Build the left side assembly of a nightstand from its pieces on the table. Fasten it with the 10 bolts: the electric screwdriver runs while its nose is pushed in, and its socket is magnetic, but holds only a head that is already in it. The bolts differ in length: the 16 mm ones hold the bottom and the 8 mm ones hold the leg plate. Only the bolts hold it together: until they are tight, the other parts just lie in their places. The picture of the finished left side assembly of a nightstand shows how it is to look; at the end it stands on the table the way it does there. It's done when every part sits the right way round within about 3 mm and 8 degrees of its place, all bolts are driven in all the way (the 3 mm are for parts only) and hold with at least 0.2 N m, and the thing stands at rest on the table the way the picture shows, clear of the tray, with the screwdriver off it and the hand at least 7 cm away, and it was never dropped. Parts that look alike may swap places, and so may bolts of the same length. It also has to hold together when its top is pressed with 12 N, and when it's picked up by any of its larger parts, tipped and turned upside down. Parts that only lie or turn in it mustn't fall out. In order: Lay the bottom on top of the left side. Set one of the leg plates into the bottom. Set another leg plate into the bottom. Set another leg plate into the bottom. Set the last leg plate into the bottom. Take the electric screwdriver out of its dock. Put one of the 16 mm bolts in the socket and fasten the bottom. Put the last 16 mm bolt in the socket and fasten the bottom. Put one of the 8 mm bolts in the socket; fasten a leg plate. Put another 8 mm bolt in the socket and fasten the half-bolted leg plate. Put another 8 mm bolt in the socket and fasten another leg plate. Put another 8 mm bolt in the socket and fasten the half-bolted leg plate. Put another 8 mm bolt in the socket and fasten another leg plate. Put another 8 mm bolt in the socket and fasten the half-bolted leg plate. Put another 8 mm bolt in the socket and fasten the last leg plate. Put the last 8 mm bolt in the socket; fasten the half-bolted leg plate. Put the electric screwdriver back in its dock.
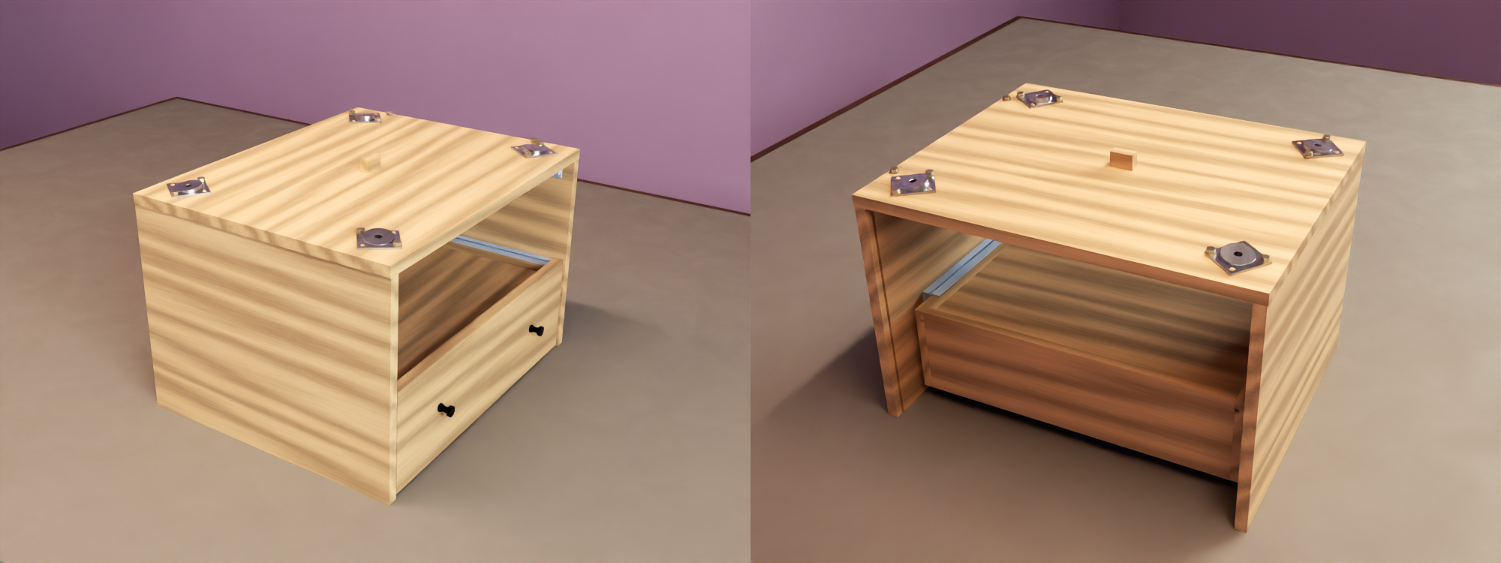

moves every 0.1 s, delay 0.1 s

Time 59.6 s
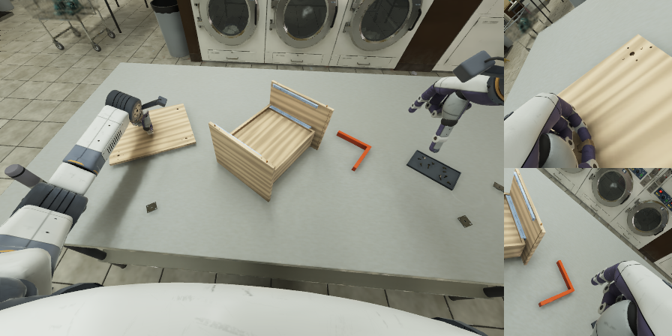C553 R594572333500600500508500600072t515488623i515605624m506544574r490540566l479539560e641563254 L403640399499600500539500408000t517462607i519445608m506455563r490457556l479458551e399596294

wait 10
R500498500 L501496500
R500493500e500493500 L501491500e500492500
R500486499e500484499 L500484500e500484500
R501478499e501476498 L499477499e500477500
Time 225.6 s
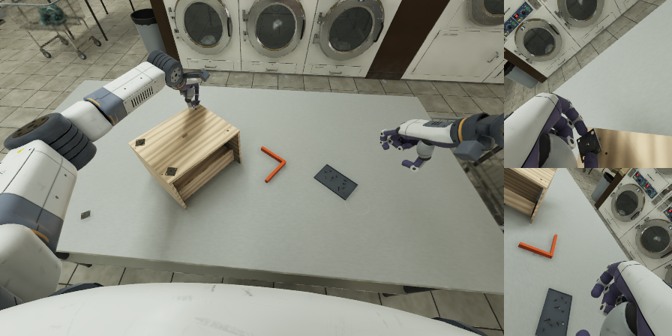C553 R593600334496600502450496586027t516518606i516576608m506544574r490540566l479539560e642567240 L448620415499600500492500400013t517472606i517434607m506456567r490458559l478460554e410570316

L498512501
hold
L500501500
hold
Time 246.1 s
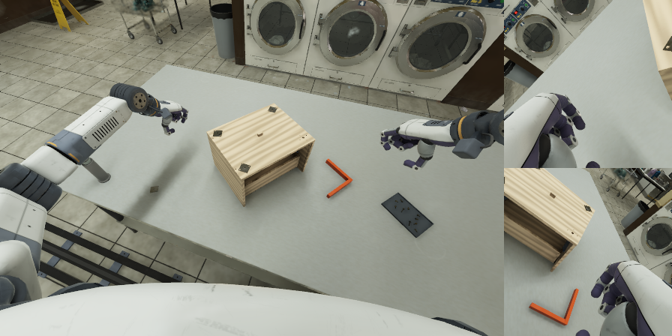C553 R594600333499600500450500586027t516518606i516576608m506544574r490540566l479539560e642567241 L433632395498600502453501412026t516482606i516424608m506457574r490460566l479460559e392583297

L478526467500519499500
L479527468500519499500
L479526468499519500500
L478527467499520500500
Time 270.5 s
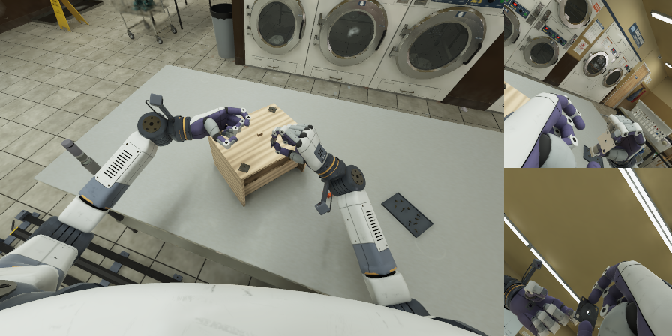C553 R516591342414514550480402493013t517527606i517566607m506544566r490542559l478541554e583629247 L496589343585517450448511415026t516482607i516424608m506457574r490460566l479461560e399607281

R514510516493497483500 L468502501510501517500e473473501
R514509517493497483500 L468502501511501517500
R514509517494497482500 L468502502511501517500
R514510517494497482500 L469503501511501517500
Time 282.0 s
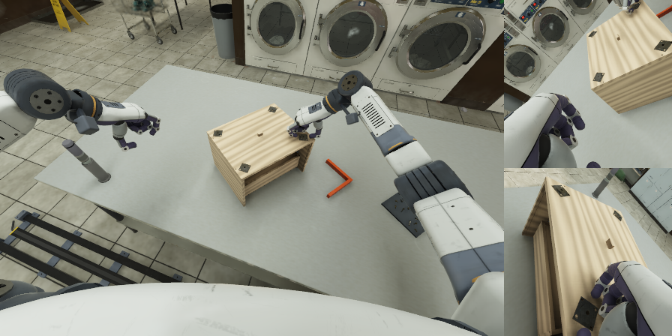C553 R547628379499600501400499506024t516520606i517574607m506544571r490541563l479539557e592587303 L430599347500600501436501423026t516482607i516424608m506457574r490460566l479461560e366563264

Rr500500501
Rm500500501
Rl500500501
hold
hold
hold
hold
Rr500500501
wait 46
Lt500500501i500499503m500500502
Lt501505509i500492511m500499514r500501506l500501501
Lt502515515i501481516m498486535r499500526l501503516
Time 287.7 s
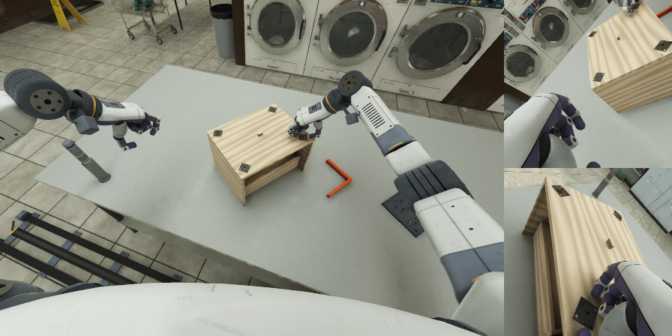C553 R547628379499600501400499506024t516520606i517575607m506543573r490541565l479539559e592587303 L430599347500600501436501423027t516482608i516423610m506457575r490460566l479461560e366563264

Lt500524514i503475512m498455546r498474550l498487540
Lt498524507i505481505m498447534r497437547l494453545
Lt500515501m500457514r498436526l492438526
Lt499506500i502497500m500476502r500465505l494453503
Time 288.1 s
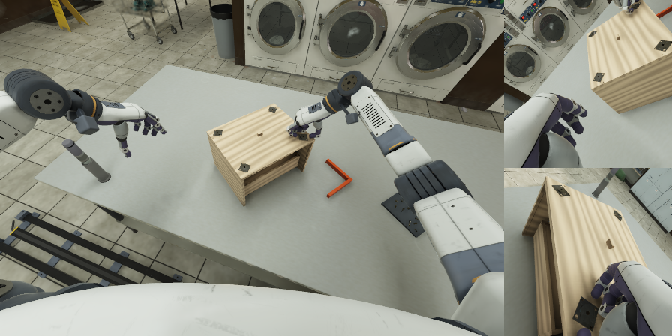C553 R547628379499600501400499506024t516520606i517575607m506543573r490541565l479539559e592587303 L430599347500600501436501423091t516509624i520395624m504411625r488419623l475433608e366563264

Lt499502500m500488500r500486498l500480495
Ll501492496
Ll500494496
hold
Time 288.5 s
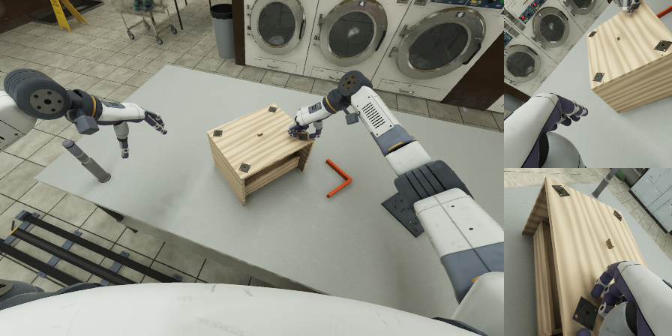C553 R547628379499600501400499506024t516520606i517575607m506543573r490541565l479539559e592587303 L430599347500600501436501423096t515513623i521396625m504394625r487394622l473398604e366563264

hold
hold
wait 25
R501506500 L500500503
R501502500 L497496507501498499500
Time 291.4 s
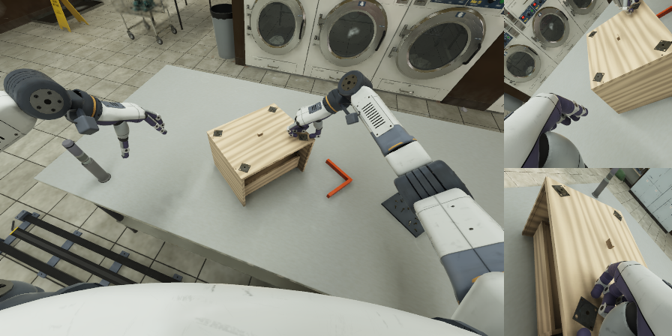C553 R547628379499600501400499506024t516520606i517575607m506543573r490541565l479539559e592587303 L430599347500600501436501423096t515512623i521396625m504394625r487393622l472398604e366563264

R501496500 L494490513502496497500
R501487500 L489482521504494494500
R500479500 L485475527505492491500
R500480499t500499500m500500502r500500501l500500501 L480470530506490489500
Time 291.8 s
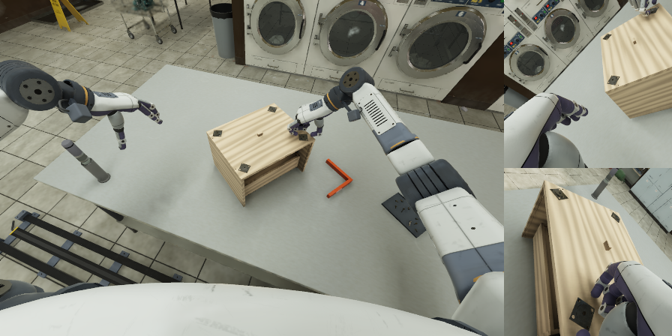C553 R547624378499600501400499506026t516518607i516576607m506543573r490541565l479539559e592586302 L426594354506600505441508420096t515512623i521396625m504394625r487393622l472398604e366563264

R500487499 L477469531507490487500
Rm500500501 L474470530507489486500
L471473527506489486500
L468475524505488486500e498495497
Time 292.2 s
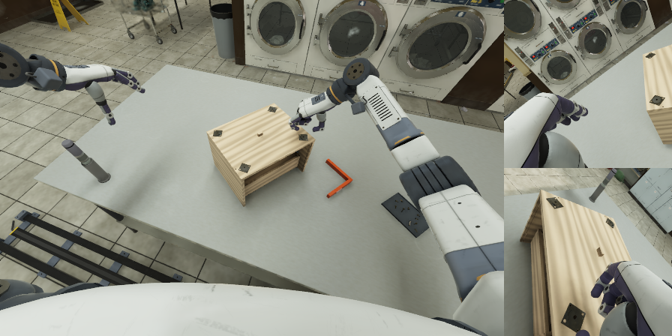C553 R548620378499600501400499506027t516518607i516576607m506543574r490541566l478539559e593584303 L417581366523596516457525413096t515512623i521396625m504394625r487393622l472398603e367564265

L466479520504489486500
L464482517504489485500
L464486514504489484500
L464489511504489485500
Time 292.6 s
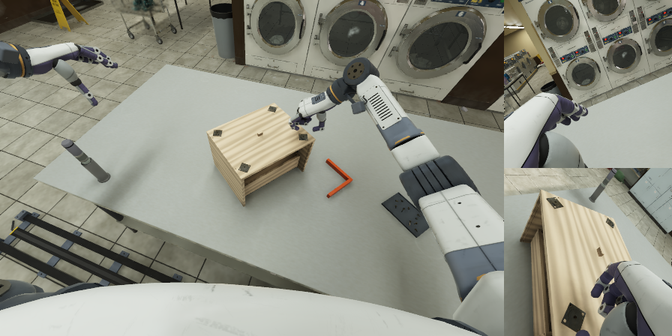C553 R547620378498600501400498506027t516518607i516576607m506543574r490541566l478539560e593584303 L403572375540588527478537410096t515512623i521396625m504394625r487393622l472398603e366562264

R500500500 L463492509503490485500
L462496506502490484500
L462501504502490484500
L463505501502490484500
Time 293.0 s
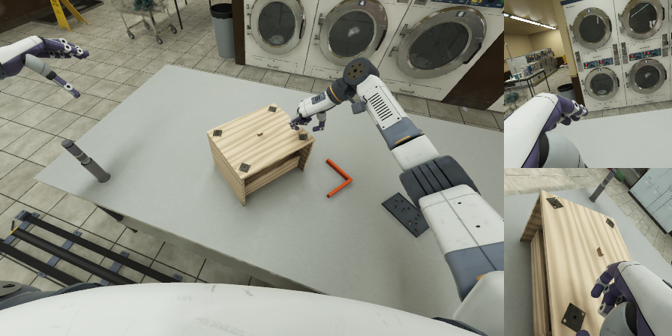C553 R547620378498600501400498506027t516518607i516576607m506543574r490541566l478539560e593584303 L388569378554576537500543410096t515512623i521396625m504394625r487393622l472397603e365562261

L463509499502491484500
L463512497501491484500
L464515496501491484500
L467519494501491483500
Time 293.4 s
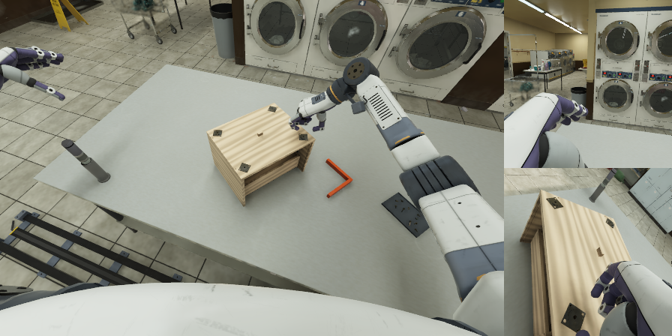C553 R547619378499600501400498506027t516518607i516576607m506543574r490541566l478539560e593584303 L373572378564561546523543413096t515512623i521396625m504394625r487393622l472397603e366569258

L468523492500491483500
L470526490500492483500
L472527489501492483500e509522493
L474532488500492483500
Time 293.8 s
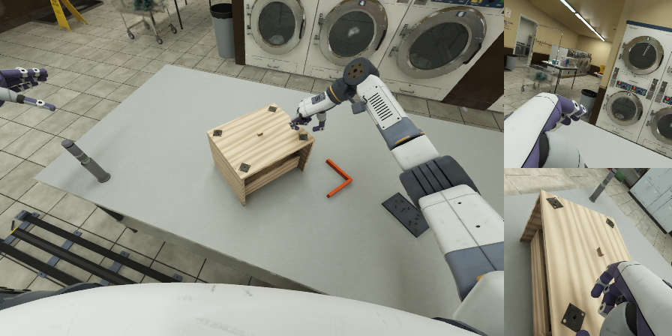C553 R547620378498600501400498506027t516518607i516576607m506543574r490541566l478539560e593584303 L360581375571543555543536417096t515512623i521396625m504394625r487393622l472397603e369579255

L476532487500492483500
L479536486500492483500
L481537486500492483500
L484539484500492483500
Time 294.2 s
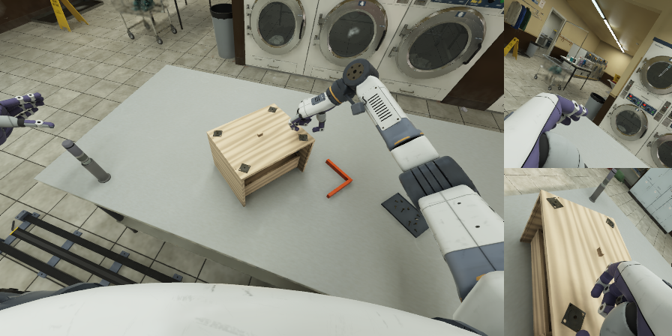C553 R547620378499600501400498506027t516518607i516576607m506543574r490541566l478539560e593584303 L351595370573525564560523423096t515512623i521396625m504394625r487393622l472397603e374590253

L486541483501492483500
L489544483501493484500
L492545485500494485500
L498546490500496489500
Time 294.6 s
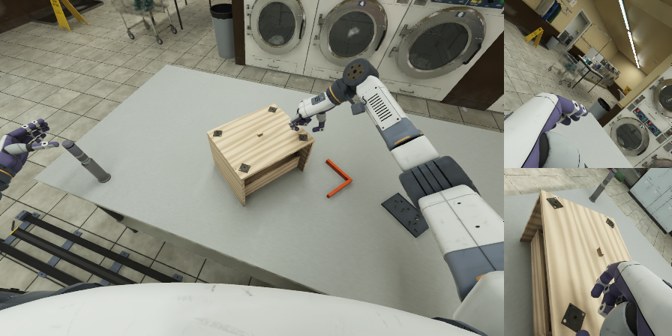C553 R547620378499600501400498506027t516518607i516576607m506543574r490541566l478539560e593584303 L345611363569507572571508430096t515512623i521396625m504394625r487393622l472397603e381601250

L506544499500497492500
L517532513500498496500
L524518525500499498500
L526508528
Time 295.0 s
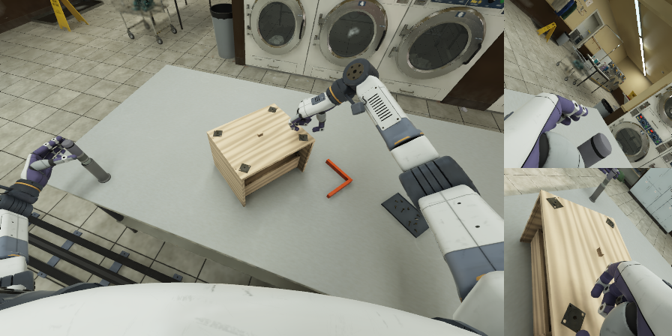C553 R548620378499600501400499506027t516518607i516576607m506543574r490541566l478539560e593584303 L348626363567500574574501433096t515512623i521396625m504394625r487393622l472397603e388608254

L523504525
L517503519
L512502515
L509502511
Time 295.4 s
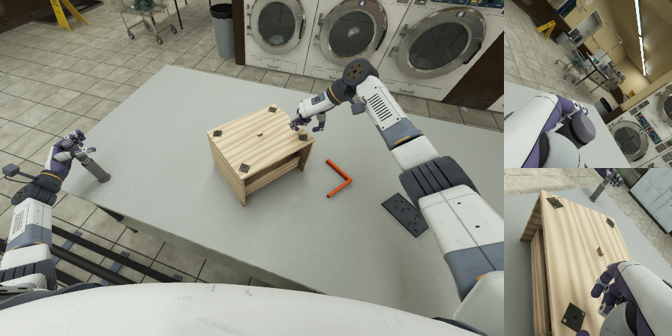C553 R547620378499600501400499506027t516518607i516576607m506543574r490541566l478539560e593584303 L358629374567500574574500433096t515512623i521396625m504394625r487393622l472397603e393611261

L507501508
hold
L501500501
hold
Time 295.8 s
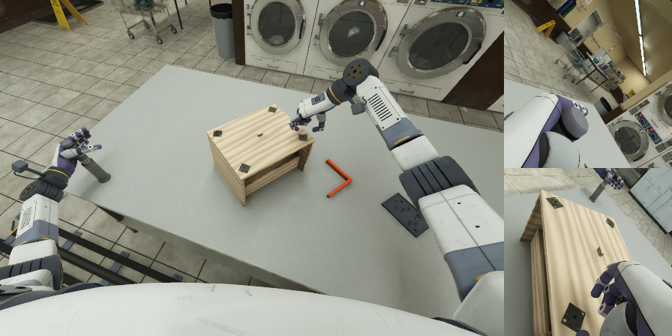C553 R547620378499600501400499506027t516518607i516576607m506543574r490541566l478539560e593584303 L360629377567500575575500433096t515512623i521396625m504394625r487393622l472397603e395612263

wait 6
Li500501500
Lt504492503i501526502m500513500r500504501
Lt512462502i500556485m501546489r500526500l501512505
Lt515437490i499560454m501561464r502565475l504546502
Lt512440481i499532441m501548444r503563448l507565476
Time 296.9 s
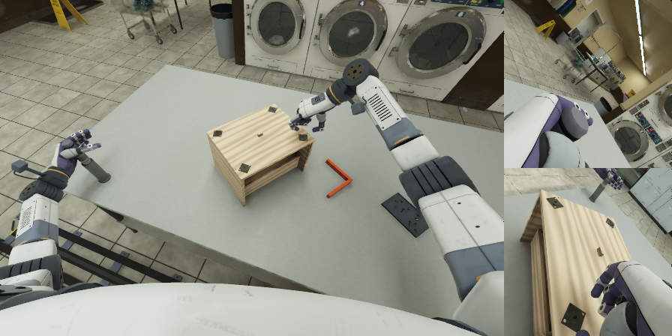C553 R547620378499600501400499506027t516518607i516576607m506543574r490541566l478539560e593584303 L360629377567500575575500433084t518507625i521414628m504402626r487396622l472397603e395612263

Lt508463481r503537443l505548448
Lt504484488i500497483m501503475r501506463l501517454
Lt502494493i501496492r500498485l498497473
Lt499493493i501495492m500498492r500496490l498494482
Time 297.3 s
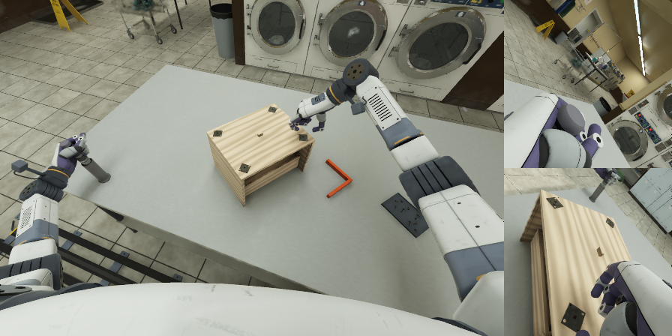C553 R548620378499600501400499506027t516518607i516576607m506543574r490541566l478539560e593584303 L360629377567500574574501433000t534441608i520462571m505462572r491466568l478465568e395612263

Lt500493494i501495492m500497493l499494484
Lt501494495i500494491m500496492r499494491l500493485
L498496497m500496492r499493490l500493485
L498489498t500495496i500493491m500496491r499493489l501493484
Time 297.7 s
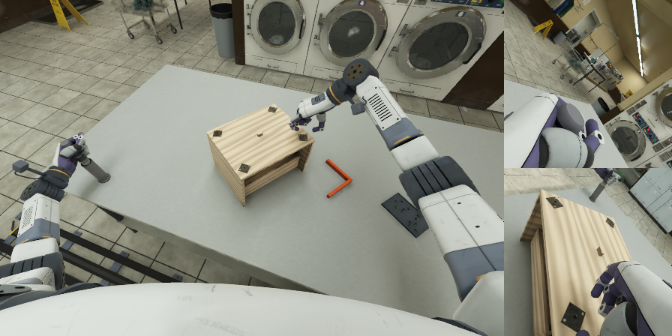C553 R547620378499600501400499506027t516518607i516576607m506543574r490541566l478539560e593584303 L360629377567499574574501433000t534438603i520462569m505463570r491467566l478467565e395612264

L498475498t500494496i501493490m500495491r499492489
L499462498t500494496i501492490m501494490r499491489
L499451498t500494496r499490489l501492485e476485476
L500447499i501491490r499489489
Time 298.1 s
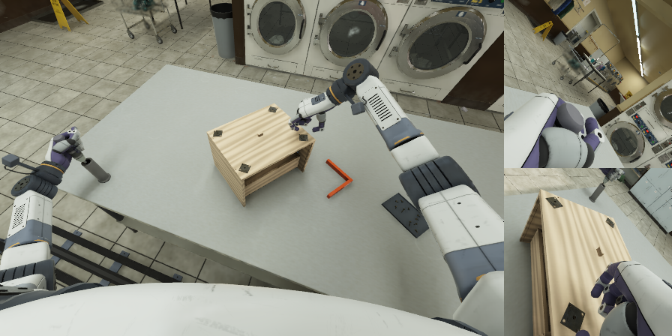C553 R548620378499600500400499506027t516518607i516576607m506543574r490541566l478539560e593584302 L360622377567499574574501433000t535436602i520462568m505463568r490468564l478468563e392611259

L500447500t499494496m500493490l501492484
L499450499m500492490
L500459499i501491490
L500472499t499494497m500492489l501492484
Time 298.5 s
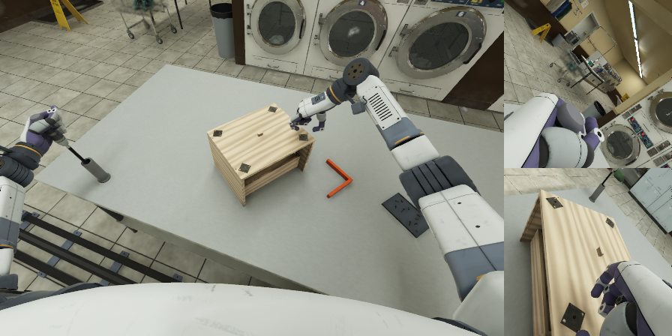C553 R547620378499600501400498506027t516518607i516576607m506543574r490541566l478539560e593584303 L360599377567499574574501433000t535435601i520462568m505463568r490468564l479468563e383603252

L501485500
L500493501499500501500l501492483
hold
Li501492489
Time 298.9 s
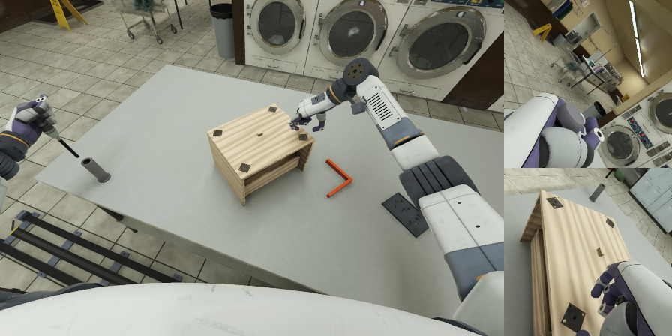C553 R547620378499600501400499506027t516518607i516576607m506543574r490541566l478539560e593584303 L360591377567500574574500433000t534435602i520462568m505463568r490468563l479468562e378597250

Lr500489490
Lt499493496l501492483
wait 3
Lt499493495
Lr499489490
Ll502492483
Lt499493495
Lm501491490
hold
Lt499493495
Ll502492482
hold
hold
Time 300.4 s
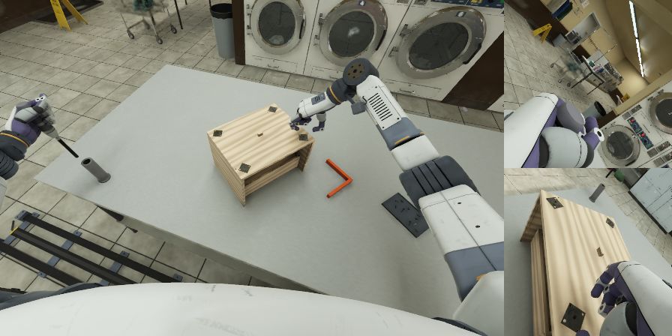C553 R547620378499600501400499506027t516518607i516576607m506543574r490541566l478539560e593584303 L360591377567500575575500433000t535435602i520462568m506463567r491468563l479469561e378597250

Lt499493495
Lm500491490l501492483
Lr498489490
hold
hold
Ll501492483
Ll500492483
Lt498493495
hold
Lm500491490
Lr499489491
hold
hold
hold
hold
hold
Lr500489491
hold
Lt499492495
hold
Li500492489
Ll500492484
hold
hold
Lr499489491
Li501492488
hold
Lt499493495
hold
hold
Lr498489490
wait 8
Li502492489r499489491
hold
hold
Li501492489
hold
Rt500504500i500495500
R506498497500502500500t501505500 Lr500488491
R513495494500504500500t502509500i501491500
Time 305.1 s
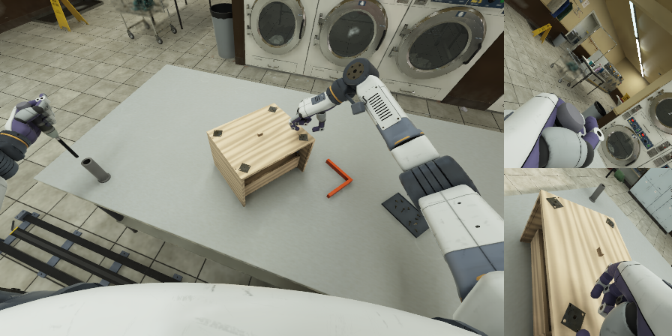C553 R548620378499600501400499506024t516520607i516573608m506543574r490541566l478539560e593584303 L360591377567500575575500433000t535435602i520462567m505463567r491468563l479469561e378597250

R525494488500508501500t501510500i501489500
R536494482500511501500i501495500
R544500477500514501500t500506500i500495500 L501499499
R547507476501515501500t500497499i500498499
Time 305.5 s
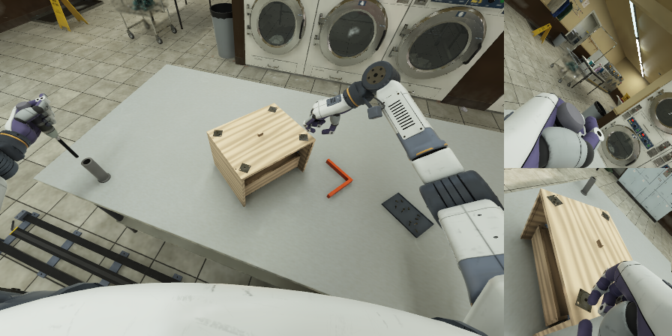C553 R559617372498600501402498519008t517530607i518564608m506543574r490541566l478539560e602587296 L360591377567500574574500433000t535435602i520462567m505463567r491468563l479469561e378597250

R548516477500515501500t500501497i501491496m500500498r500500498l500500498 Lr499489491
R546521478500514500500t501510494i503485492m500500497r500500497l501500497
R544526478500514500500t502517492i504482490m500500497r500500497 Li500492489r498489490
R543528478500514501500t502513495i502490496m500500497r500500497l501501497e525504458 Lt498493496
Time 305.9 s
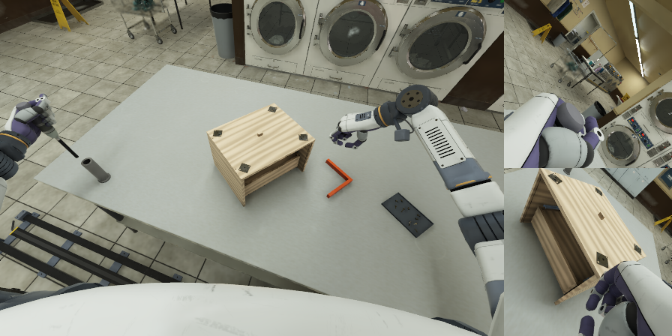C553 R576623364498600502407497537001t517533604i519555604m506543572r490541564l479539558e616591280 L360591377567500574574500433000t535435602i520462567m505463567r491468563l479469561e378597250

R544529478500514501500t500495504i498511506m500500502r500500502l500500502
R543528479501513501500m500500502r500500502l500499503
R543529478500513501500
R543529479500513500500m500500502r500500502
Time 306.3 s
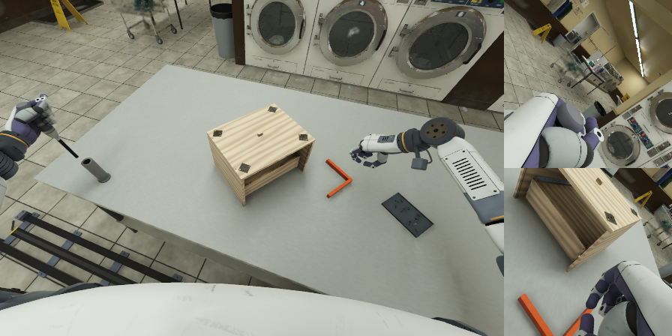C553 R596636354497600504418495557002t518534605i518559607m506543572r490541565l479539559e626593263 L360591377567500574574500433000t534435603i520462567m505463567r491468563l478469561e378597250

R543529479500514500500 Li501492489
R543530479500514500500 Lt499492495
R543530478501514501500
R542529478501513501500
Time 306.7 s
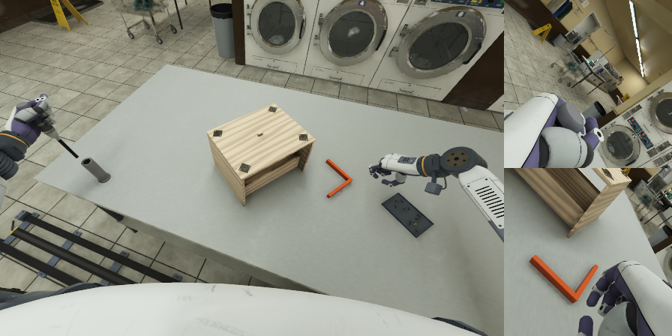C553 R614649345497600504431495572004t518533606i518561607m506543574r490540566l479539559e630592249 L360591377567500574574500433000t534435603i520462567m505463567r491468563l478469561e378597250

R543529479500514500500 Lt499492494
R543530479500514500500
R540528481500513500500
R536527482500512500500
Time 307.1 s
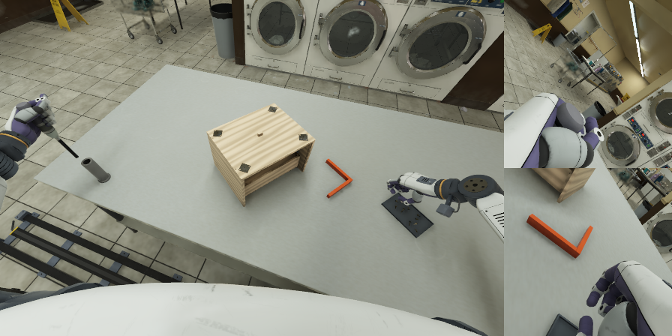C553 R632661336496600505446494584004t518533606i518561607m506543574r490540566l479539559e631593240 L360591377567500574574500433000t534435602i520462567m505463567r491468563l478469561e378597250

R527524487501509500500
R518522491501506500500 Lr499488491
R510518495
R504514498 Li502492489
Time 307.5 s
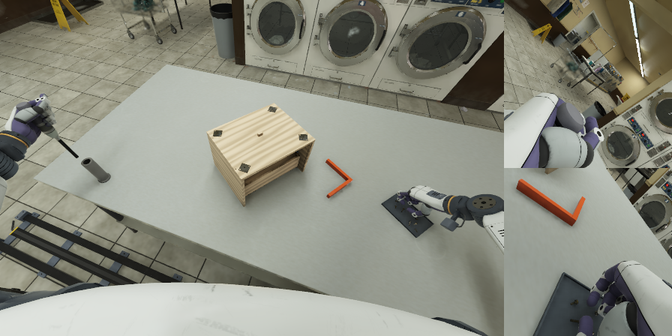C553 R642670332497600507456493590004t518533606i518561607m506543574r490540566l479539559e629596237 L360591377567500575574500433000t534435602i520462567m505463567r491468563l478469561e378597250

R501509500
R499508500
R500505500
hold
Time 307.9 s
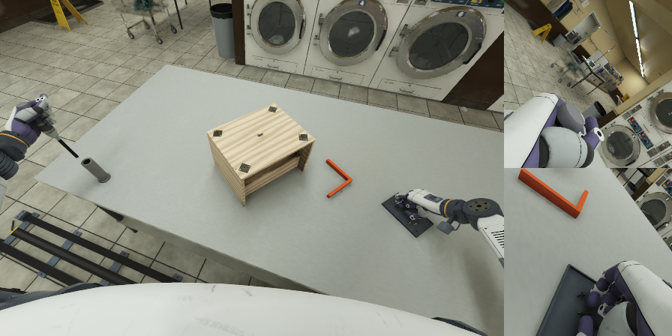C553 R643675331497600507457493590004t518533606i518561607m506543574r490540566l479539559e627599239 L360591377567500575575500433000t535435602i520462567m505463567r491468563l479469561e378597250

Li501492489
hold
hold
R500500500
hold
hold
Lt498492494
hold
hold
Li500492489
hold
hold
Lt498493495
Lr500489490
hold
hold
Li501492489
hold
Lt499493496r499489490
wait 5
Li502492489r498489491
hold
hold
hold
Lt499492494
hold
hold
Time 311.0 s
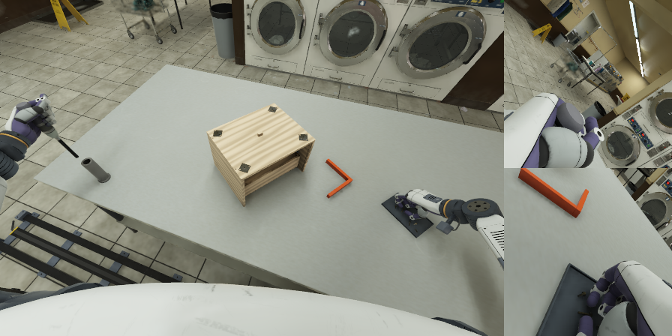C553 R643675331497600507457493590004t518533606i518561607m506543574r490540566l479539559e627599239 L360591377567500575575500433000t535435602i520462568m506463567r491468563l479469561e378597250

hold
Li501491489
hold
Lt498493495r499489491
hold
hold
hold
hold
Li501491489
hold
Lt498493496
hold
hold
hold
Lr500489491
hold
hold
Lm499491490
Lt499493495
hold
Lm500491490r499489491
hold
hold
hold
hold
hold
Lm501491490r498489491
hold
hold
hold
hold
hold
Lm500491490
hold
hold
hold
hold
hold
Li501491490r499489490
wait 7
Lr500488491
hold
hold
Li501492489
hold
hold
Lr499489491
hold
hold
Lr498489490
hold
hold
R500501500
R500502500
R500503500
R500503500t500502500i500498500
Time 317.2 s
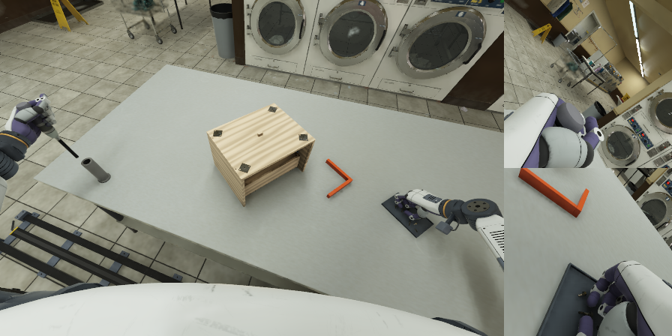C553 R643675331497600507457493590004t518533606i518561607m506543574r490540566l479539559e627599239 L360591377567500575575500433000t535435602i520462567m506463567r491468563l479469561e378597250

R500503500i500498499m500500499r500500499
R500503499t500504499i500496499m500500497r500500497l500501498
Rl501500497
R499503500m500500497r500500497l501500497
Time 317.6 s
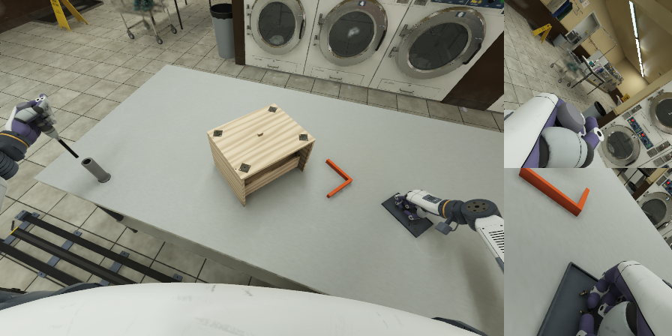C553 R643676331497600507457493590000t518536605i518558607m507543572r490541564l479539558e627600240 L360591377567500575575500433000t535435602i520462567m506463567r491468563l479469561e379597250

Rt500502500i500498499m500500497r500500497l500500498
R499503500m500500497r500500497l500500498 Lt499493495
Ri500499500m500500497r500500497l500500498
Rt500500501m500500497r500500497l500501498 Lm499491490
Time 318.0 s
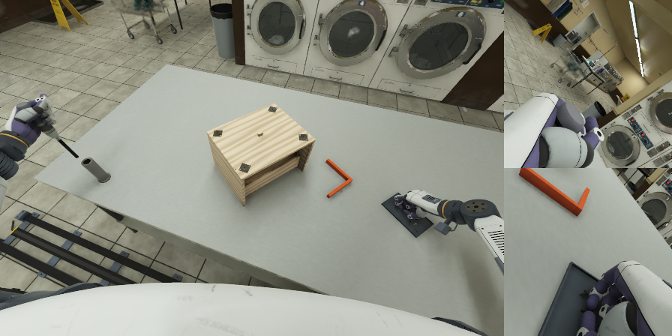C553 R643676332497600507457493590000t518538604i519556606m507543568r490540561l479539555e627600240 L360591377567500575575500433000t535435602i520462567m506463567r491468563l479469561e379597250

R500503500t500499502i500501501m500501498r500501498
Rt500498502m500501500r499501500l500501500 Lr499488491
Ri500502501m500500502r500501502l500500502 Lm500491490
Rt500499501i500500501m500500503r500500503
R501504500t500501500i500498500m500500501r500500501
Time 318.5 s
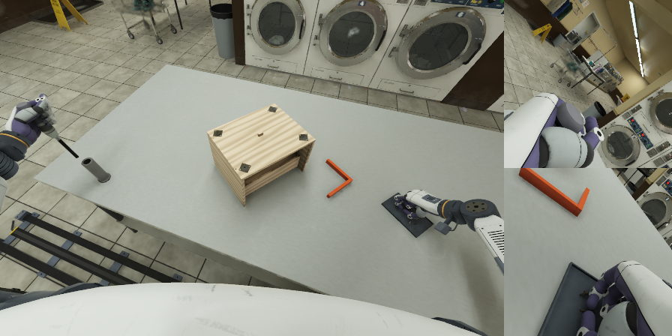C553 R643676332497600507457493590000t518539604i519556606m507544567r490541560l479540554e627600240 L360591377567500575575500433000t535435602i520462567m505463567r491468563l478469561e379597250

R502504500t500502500m500501499r500501498l500501499
R503504500m500500497r500500497l500501498
R504503501i500499500m500500497r500501497 Lt499494495
R504503501m500500498l500500498 Lm501491490
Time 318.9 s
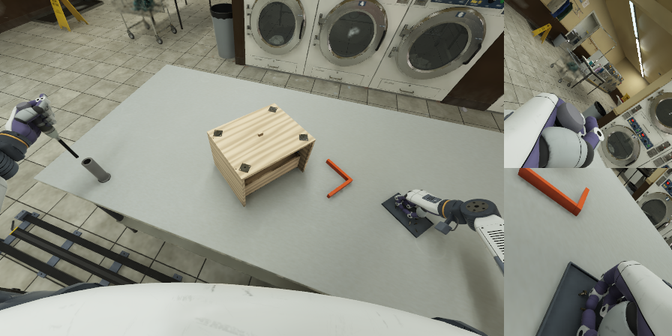C553 R644676332497600507457492590000t518540604i519555606m507544566r490542559l478541554e627600240 L360591377567500575575500433000t535435602i520462567m505463567r491468563l478469561e379597250

hold
R502503500
hold
hold
Lt499494497
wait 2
Lr500489490
Lm500491490
Re479523503
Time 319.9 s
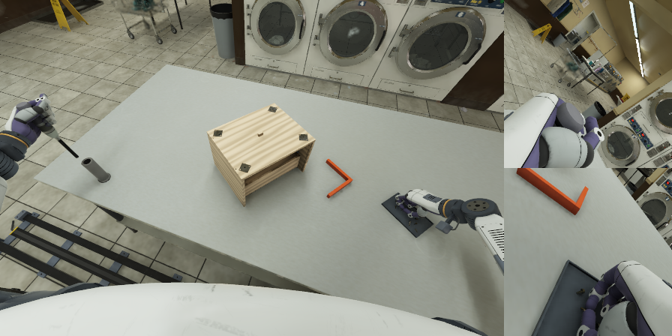C553 R644676332497600507456493590000t518540604i519554606m507544565r490542558l478541552e626600241 L360591377567500575575500433000t535435602i520462567m506463567r491468563l479469561e379597250

hold
R500504498t500501500i500499500
Lr499489491
R500502499 Ll501492485
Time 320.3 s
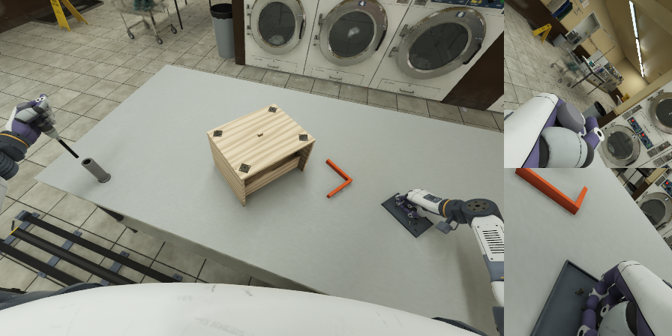C553 R644677332497600507457492590000t518541604i519555606m507544565r490542558l478541552e621606242 L360592377567500575575500433000t535435602i520462567m506463567r491468563l479469561e379597250

hold
R501501499
R500498499 Lr498489490
R500496499i500498500
